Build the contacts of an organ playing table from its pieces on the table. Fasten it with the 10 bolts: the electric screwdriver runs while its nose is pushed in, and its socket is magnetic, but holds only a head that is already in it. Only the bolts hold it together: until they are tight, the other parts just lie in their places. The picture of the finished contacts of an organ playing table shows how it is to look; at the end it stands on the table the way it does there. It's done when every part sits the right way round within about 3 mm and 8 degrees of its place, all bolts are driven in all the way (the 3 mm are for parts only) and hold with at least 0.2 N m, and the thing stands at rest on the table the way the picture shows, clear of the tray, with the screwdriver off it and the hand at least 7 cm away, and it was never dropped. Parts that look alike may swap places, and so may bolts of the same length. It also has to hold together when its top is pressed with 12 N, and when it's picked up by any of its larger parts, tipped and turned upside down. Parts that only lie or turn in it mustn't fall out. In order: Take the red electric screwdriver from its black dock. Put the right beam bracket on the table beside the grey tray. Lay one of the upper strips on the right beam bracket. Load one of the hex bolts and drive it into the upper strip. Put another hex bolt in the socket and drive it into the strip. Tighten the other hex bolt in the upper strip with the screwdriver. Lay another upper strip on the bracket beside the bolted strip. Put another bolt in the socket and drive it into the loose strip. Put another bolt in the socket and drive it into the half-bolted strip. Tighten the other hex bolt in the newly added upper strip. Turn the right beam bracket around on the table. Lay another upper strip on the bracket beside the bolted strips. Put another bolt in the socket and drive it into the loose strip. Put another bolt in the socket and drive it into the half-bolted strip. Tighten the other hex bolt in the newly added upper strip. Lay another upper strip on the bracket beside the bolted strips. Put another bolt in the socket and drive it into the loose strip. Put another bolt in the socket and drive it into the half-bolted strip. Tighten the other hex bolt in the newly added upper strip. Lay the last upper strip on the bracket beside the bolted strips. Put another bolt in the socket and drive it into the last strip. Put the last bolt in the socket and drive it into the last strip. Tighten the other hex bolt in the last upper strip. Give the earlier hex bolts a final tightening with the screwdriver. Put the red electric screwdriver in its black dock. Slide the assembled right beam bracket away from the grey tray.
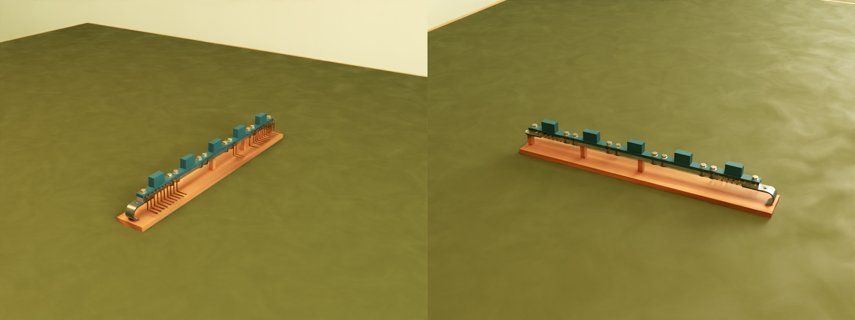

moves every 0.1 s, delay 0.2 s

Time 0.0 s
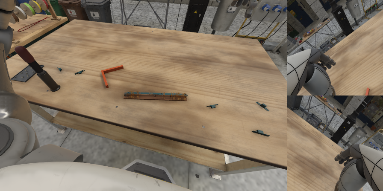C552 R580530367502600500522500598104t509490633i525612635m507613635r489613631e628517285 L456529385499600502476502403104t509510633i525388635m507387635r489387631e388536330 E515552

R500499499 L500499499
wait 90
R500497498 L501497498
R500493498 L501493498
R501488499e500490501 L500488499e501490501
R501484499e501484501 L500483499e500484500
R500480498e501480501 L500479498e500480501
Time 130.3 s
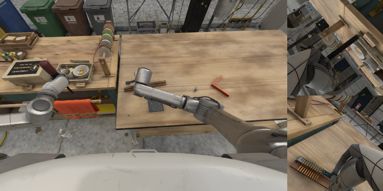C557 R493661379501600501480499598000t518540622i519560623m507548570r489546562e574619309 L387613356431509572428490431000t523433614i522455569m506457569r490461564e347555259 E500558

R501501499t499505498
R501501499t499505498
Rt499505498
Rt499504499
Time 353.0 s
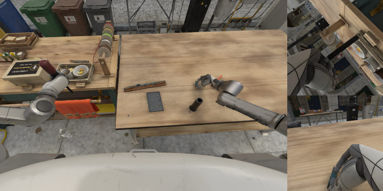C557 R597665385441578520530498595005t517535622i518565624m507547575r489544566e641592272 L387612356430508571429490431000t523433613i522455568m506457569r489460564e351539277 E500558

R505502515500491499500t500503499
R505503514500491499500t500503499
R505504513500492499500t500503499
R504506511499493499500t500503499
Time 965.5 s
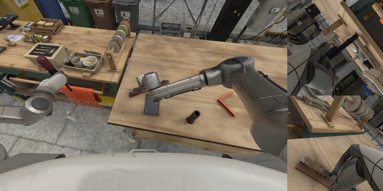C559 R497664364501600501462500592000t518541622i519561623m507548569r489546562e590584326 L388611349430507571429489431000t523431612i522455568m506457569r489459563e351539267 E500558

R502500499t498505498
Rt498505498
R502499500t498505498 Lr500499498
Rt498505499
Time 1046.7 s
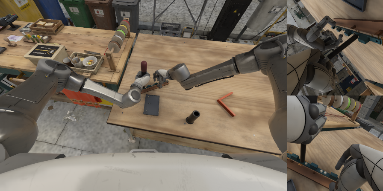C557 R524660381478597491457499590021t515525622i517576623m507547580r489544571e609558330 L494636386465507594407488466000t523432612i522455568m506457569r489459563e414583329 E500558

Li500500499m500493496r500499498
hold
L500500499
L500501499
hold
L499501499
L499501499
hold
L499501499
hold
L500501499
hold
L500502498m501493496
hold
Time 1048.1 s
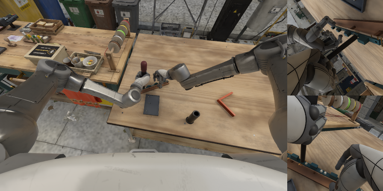C557 R524660381478597491457499590021t515525622i517576623m507547580r489544571e609558331 L494637387465507593407489466000t523432612i522455568m506457569r489459563e414583329 E500558

Lr500498497
L499501499
L499502499
hold
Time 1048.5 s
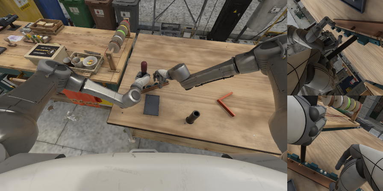C559 R522664375478597491458499591021t515525622i517576623m507547580r489544571e607563324 L493641381466507594406488467000t523432612i522455568m506457569r489459563e412588323 E500558

hold
hold
L500501499m499493495
hold
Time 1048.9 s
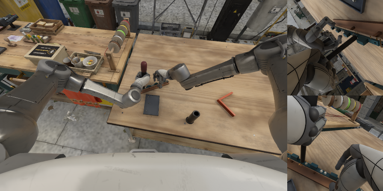C557 R524660381478597491457499590021t515525622i517576623m507547580r489544571e609558331 L494637387465508594407488466000t523432612i522455568m506457569r489459563e414583329 E500558

hold
Lr500498498
hold
hold
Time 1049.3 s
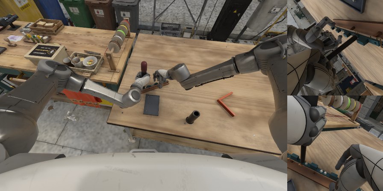C557 R524660381478597491457499590021t515525622i517576623m507547580r489544571e609558331 L495637387465508594407488466000t523432612i522455568m506457569r489459563e414583329 E500558

L499499498
L499498499
L500498499m500493496
hold
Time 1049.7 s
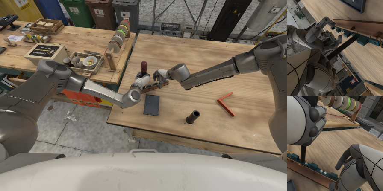C557 R524660381478597491457499590021t515525622i517576623m507547580r489544571e609558331 L494637386465508594407488466000t523432612i522455568m506457569r489459563e414583329 E500558

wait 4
Lr499499498
hold
Lm501493496
hold
Li500499499
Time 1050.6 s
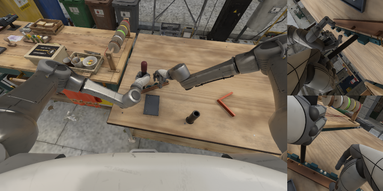C557 R524660381478597491457499590021t515525622i517576623m507547580r489544571e609558331 L494637386465507594407488466000t523432612i522455568m506457569r489459563e414583329 E500558

Lr500498498
hold
hold
Lm499493495
hold
hold
Li500500499
Lr500498497
hold
Lr501498497
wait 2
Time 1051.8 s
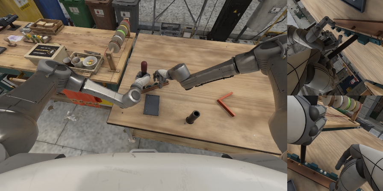C557 R524660381478597491457499590021t515525622i517576623m507547580r489544571e609558331 L494637386465507594407488466000t523431612i522455568m506457569r489459563e414583329 E500558

hold
hold
hold
Lr499499498
hold
hold
hold
hold
Lm501493496
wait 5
Lm499493496r500498498
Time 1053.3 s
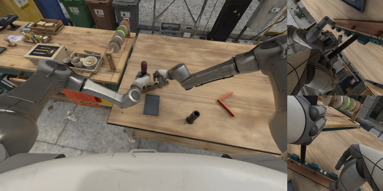C559 R522664375478597491458499591021t515525622i517576623m507547580r489544571e607563324 L493641380466507594406488467000t523431612i522455568m506457569r489460563e412588323 E500558

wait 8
Lm500493495
L497500498502500497500r500498497
L495500497503500494500e496503498
L492500495504500492500
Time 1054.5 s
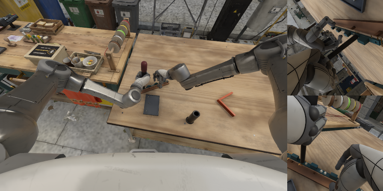C557 R524660381478597491457499590021t515525622i517576623m507547580r489544571e609558331 L494637386465507594407489466000t523431612i522455568m506457569r489459563e414583329 E500558

L490501495505500489500
L489502494506500488500i499501499
L488502494506500488500
L488503494506500487500
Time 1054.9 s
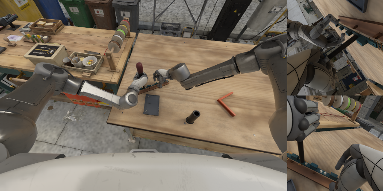C557 R524660381478597491457499590021t515525622i517576623m507547580r489544571e609558331 L491637385466506594406504466000t523431612i522455568m506457569r489459563e411585326 E500558

L489504495506500487500e496511492
L490504495506500489500i500500499
L491504496505500490500
L493503496504500493500
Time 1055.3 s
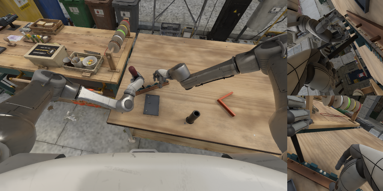C559 R522664375478597491458499591021t515525622i517576623m507547580r489544571e607562324 L485642377468504595409524468000t523432613i522455568m506457569r489459563e405595317 E500558

L496501497503500496500
L498498498
L499496499
L499494499
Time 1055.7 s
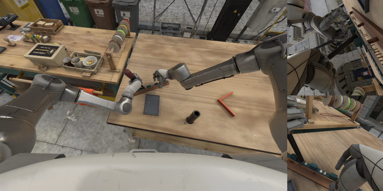C559 R522664375478597491458499591021t515525622i517576623m507547580r489544571e607562324 L483644376468503595411535469000t523432612i522455568m506457569r489459563e404598314 E500558

L498493499
L498493498
L499495498r500498498
hold
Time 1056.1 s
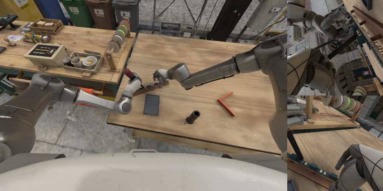C559 R522664375478597491458499591021t515525622i517576623m507547580r489544571e607562324 L482642376468502595411534469000t523432612i522455568m506457569r489459563e403597314 E500558

L500498499
hold
hold
hold
hold
Li500500499
hold
hold
Lm500492496
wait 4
Lm500493496
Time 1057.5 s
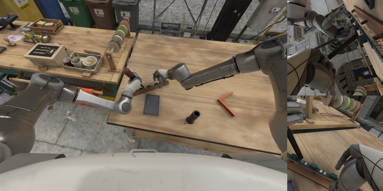C559 R522664375478597491458499591021t515525622i517576623m507547580r489544571e607562324 L482641376468502595411534469000t523432612i522455568m506456569r489459563e403597314 E500558

hold
hold
Lr499499498
hold
hold
hold
Lr500498498
hold
Lm500493495
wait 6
Lm499493496
hold
hold
hold
hold
Lr500498497
hold
hold
hold
Lm500493495
hold
hold
hold
hold
R500497499 L499495499
R500494499 L498490497
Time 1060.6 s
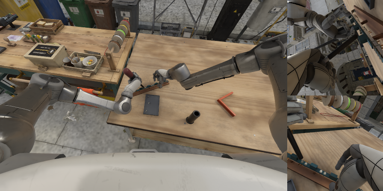C559 R522664375478597491458499591021t515525622i517576623m507547580r489544571e607562324 L482641376468502595411534469000t523432612i522455568m506457569r489459563e403597314 E500558

R500489498500498500500 L495483494499500499500e493490503
R499484496500494500500 L491476490498500498500
R497483494501486499500 L483475488495502496500
R495486491501478498500 L476480486490505493500m500493496e465472492
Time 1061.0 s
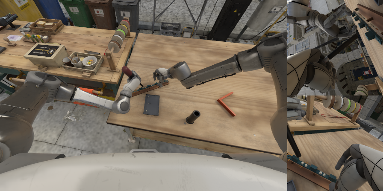C559 R522661374478597490456499590021t515525622i517576623m507547580r489544571e608560324 L481636374468503595411535469000t523432612i522455568m506457569r489459563e401594314 E500558

R492489488502472497500t500504500i500497500 L470489487484507489500i500499499
R491492486502468497500t501507500i501494500 L468498490478509485500
R491495484502467498500t502510500i501491500 L471506492475510484500e458460480
R491497483503467498500t501507500 L475512493473511484500
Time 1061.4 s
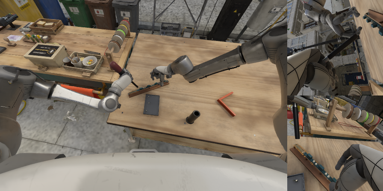C559 R520655370485598487428498569019t516526622i517575623m507547580r489544571e606552326 L471630368478524594414540469000t523432612i522455568m506457569r489459563e386583311 E500558

R491499482503467498500t500503499i500497499m500500499r500500499 L480517493472512485500
R491499481503466499500t501506498i501494498m500500497r500500497 L484520493471512486500e479472484
R491500481503466499500t500506498i501494498m500500496 L488523492471511488500i499500499
R491501482503467499500t500506499r500500497 L492524491471511490500e492489492
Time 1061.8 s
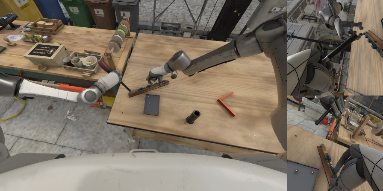C559 R517654363495599487403499526007t517534622i518568623m507547579r489544571e600549329 L462638364502561579419547466000t524431612i522455568m506457569r489459563e370568301 E500558

R491501481503467500500t500504500i500496500m500500497r500500497 L494522492475509492500
R492502480503467501500t500503500i500497500m500500497r500500497 L496517495482506495500e502497503
R492503480503467501500t500503500m500500497r500500497 L499510497489504498500i500500499
R492504481503467501500t499496502i499502502m500500503r500500505 L501503499494502500500
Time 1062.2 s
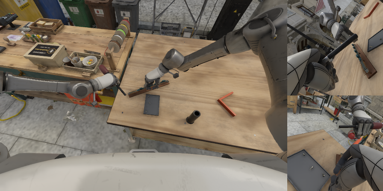C559 R513655355501600491403499476000t518541621i519562622m507547575r489544567e593549332 L460648359522583551420545460000t523431612i522455568m506457569r489459563e366563297 E500558

R492505481502467501500
R492506481502467502500
R492507482502468502500i500501500m500500502r500500502 L501498499500500501500
R493508484502469502500m500500502 Lr500497498
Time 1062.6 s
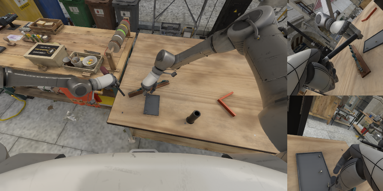C559 R509657347501600497426499433001t518538622i519564624m507546576r489544570e583551335 L460650358524586544420543459000t523431612i522455568m506457569r489459563e367561298 E500558

R495508487502474502500m500500502
R497508491501482501500m500500502
R499505494500490500500m500501502 L502497498501500501500m500493495
R500502497500496500500 Lr499498497
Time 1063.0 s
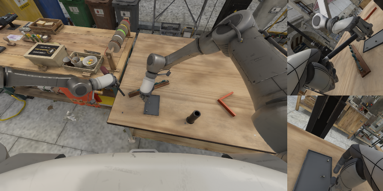C559 R507661342499600500459499409002t517537623i519564624m507546578r489543571e573554337 L460650359524587544420543459000t523431612i522455568m506456569r490459564e367561299 E500558

L501498498
hold
Li500501499
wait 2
Lr500498497
hold
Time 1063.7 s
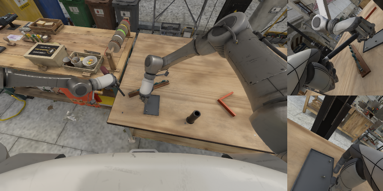C559 R506662341499600500465499406002t517537623i519564624m507547580r489543571e570556337 L460650359524586544419543459000t523432612i522455568m506457569r489459563e367561298 E500558

hold
hold
Li500500499
Lr500498497
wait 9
Lm499493496
hold
hold
hold
hold
hold
Lm500493496
hold
hold
hold
hold
hold
Lm500493496
hold
hold
hold
Li499500499
hold
hold
R501499498 Lm500493495
R502501498
R504504497
R506507496
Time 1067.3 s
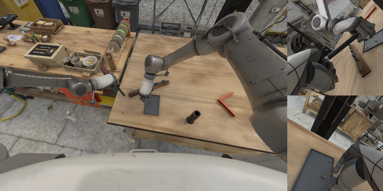C559 R507662341499600500465499406002t517537623i519564624m507547580r489543571e570556337 L460650359524586544419543459000t523432612i522455568m506457569r489459563e367561298 E500558

R507510495 Li500500499
R508511496
R507510496
R505508497
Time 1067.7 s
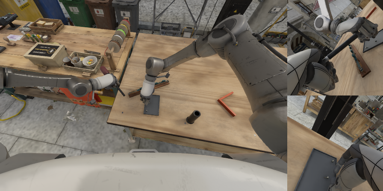C559 R508665340499600500465499406002t517537623i519564624m507547580r489543571e571558337 L460650359524586544419543459000t523432612i522455568m506457569r489459563e367561298 E500558

R503507498
R502505498
R502504498
R501502499
